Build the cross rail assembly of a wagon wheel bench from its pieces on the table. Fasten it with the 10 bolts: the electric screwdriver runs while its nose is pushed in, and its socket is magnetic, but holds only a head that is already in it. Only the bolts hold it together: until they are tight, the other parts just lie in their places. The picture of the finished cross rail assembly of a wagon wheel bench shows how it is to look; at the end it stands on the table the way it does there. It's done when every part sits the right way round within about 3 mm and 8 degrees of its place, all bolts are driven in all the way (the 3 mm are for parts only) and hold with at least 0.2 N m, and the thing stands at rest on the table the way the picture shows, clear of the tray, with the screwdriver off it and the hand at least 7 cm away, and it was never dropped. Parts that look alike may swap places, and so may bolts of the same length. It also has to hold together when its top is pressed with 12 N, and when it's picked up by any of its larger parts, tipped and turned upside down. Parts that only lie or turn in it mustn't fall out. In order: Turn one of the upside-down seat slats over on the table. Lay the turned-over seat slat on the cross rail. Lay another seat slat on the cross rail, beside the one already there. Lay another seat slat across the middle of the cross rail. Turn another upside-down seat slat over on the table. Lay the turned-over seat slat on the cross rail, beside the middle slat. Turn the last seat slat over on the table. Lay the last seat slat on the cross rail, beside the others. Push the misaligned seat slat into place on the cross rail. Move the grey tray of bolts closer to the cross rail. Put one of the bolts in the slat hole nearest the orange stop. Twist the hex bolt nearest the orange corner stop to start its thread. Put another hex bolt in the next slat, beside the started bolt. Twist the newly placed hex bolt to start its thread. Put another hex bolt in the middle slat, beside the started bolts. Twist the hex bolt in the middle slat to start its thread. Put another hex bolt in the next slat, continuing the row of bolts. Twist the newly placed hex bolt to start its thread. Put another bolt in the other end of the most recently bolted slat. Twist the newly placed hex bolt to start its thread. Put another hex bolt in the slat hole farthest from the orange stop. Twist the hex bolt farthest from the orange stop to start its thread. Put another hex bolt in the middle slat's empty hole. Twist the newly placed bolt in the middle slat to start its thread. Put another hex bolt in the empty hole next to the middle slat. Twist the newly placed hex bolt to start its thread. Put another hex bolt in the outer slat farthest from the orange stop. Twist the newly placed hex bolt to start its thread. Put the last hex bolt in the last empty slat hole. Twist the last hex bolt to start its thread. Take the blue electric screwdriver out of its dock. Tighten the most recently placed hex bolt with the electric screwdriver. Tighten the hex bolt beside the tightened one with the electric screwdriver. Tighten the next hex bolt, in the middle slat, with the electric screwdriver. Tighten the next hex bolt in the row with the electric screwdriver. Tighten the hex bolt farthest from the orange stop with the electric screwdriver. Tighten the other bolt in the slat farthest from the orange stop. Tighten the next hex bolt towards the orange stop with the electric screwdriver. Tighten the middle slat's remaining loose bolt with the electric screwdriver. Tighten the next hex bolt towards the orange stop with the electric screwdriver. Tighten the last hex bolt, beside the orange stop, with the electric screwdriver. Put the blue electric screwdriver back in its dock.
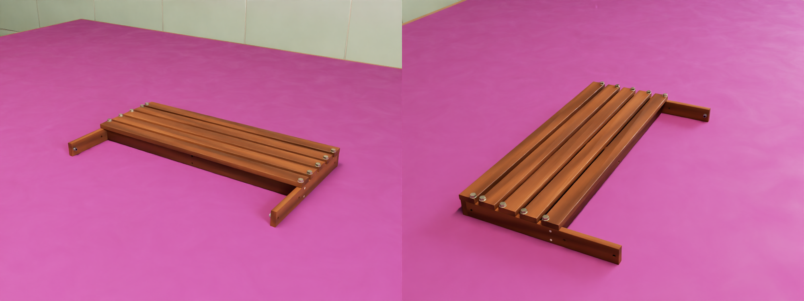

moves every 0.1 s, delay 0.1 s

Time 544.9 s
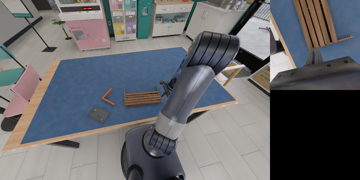C553 R557660350472596496491501600006e552535308

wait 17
R500501500
R500503500
R499505500
R499505499
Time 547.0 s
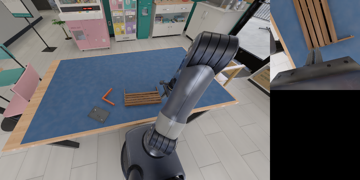C553 R557661350472596496491501600006e552536309

R500504499
R501503500
R501503500
R500502499
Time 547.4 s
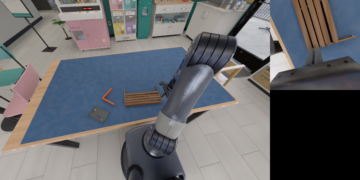C553 R557663350472596496491501600006e553537310

R500501499
R500501500500500501500
R500501500500500504500
R501500500500500506500
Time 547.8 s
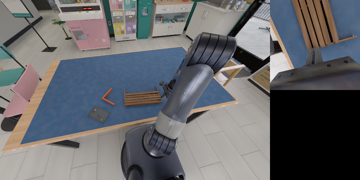C553 R557664350469595496491501600006e554537311

R501500500500500507500
R500501500500500508500
R500501499499500509500
R500501500499500508500
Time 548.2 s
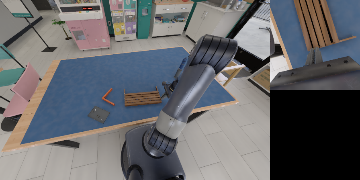C553 R557664350458590495491501600006e559540313

R500501500499500506500
R500501499
R501501498500500501500
hold
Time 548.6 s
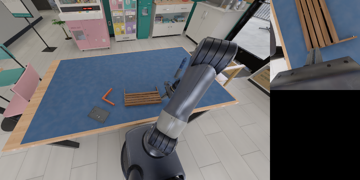C553 R557664350453588495491501600006e561542314

R500501498
R500502498
R500502499
R500502500
